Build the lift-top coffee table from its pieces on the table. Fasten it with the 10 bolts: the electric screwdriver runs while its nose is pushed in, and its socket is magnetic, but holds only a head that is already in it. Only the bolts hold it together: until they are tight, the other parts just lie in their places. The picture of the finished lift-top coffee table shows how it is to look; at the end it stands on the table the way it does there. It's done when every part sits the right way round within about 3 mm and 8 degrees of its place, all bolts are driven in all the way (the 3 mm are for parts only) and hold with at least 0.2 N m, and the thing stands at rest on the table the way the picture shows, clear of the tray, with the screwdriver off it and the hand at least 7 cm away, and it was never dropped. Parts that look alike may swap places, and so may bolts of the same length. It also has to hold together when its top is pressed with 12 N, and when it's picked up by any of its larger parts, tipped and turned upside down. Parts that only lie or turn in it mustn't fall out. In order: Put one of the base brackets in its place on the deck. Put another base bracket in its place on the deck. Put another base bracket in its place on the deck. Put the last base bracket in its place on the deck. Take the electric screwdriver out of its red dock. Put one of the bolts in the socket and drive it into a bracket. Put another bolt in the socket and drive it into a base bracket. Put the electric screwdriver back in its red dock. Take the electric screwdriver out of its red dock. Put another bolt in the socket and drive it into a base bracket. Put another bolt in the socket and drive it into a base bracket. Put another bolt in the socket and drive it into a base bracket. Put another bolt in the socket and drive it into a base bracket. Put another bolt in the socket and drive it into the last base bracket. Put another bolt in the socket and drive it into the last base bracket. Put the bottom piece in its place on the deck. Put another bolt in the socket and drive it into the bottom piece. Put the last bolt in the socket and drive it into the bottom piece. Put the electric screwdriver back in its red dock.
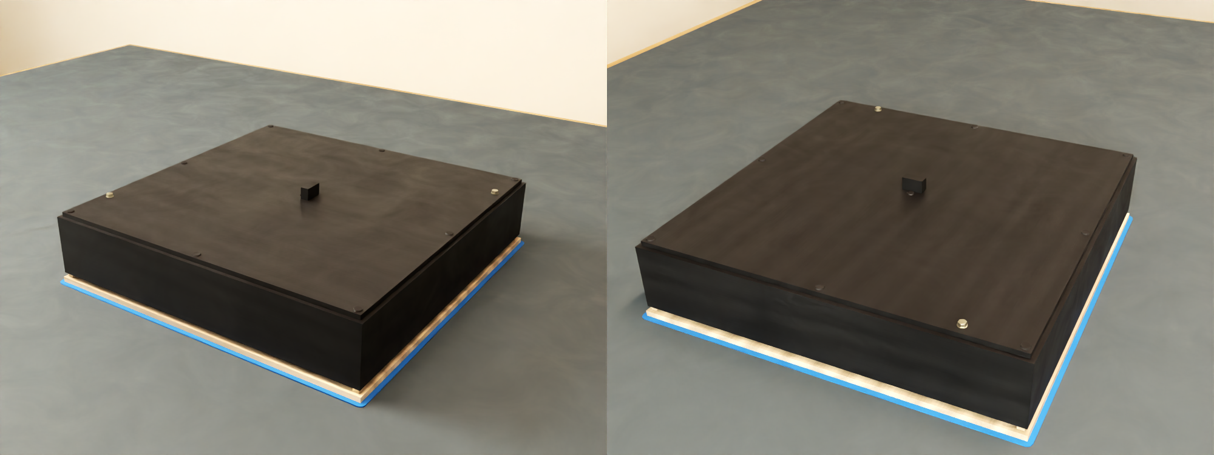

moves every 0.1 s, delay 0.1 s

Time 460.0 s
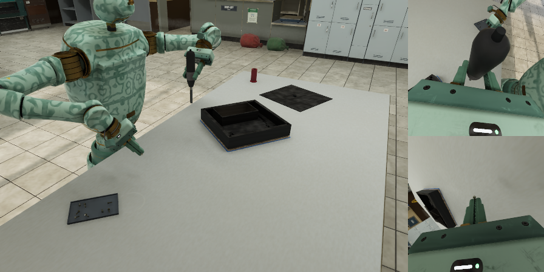C530 R445641469558578521430562464002e344579443 L486591521462564433413500549035e507577628

R521489539484474476500
R521490540482475475500
R520490540481476475500
R519490540481478474500
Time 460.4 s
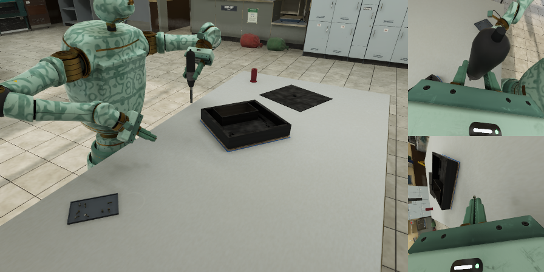C530 R454637486574561529476564427002e350581441 L486591522462564433413500549035e507577628

R520490540480479473500
R520489539479481473500
R520489538479484473500
R521489537480487473500e527532505
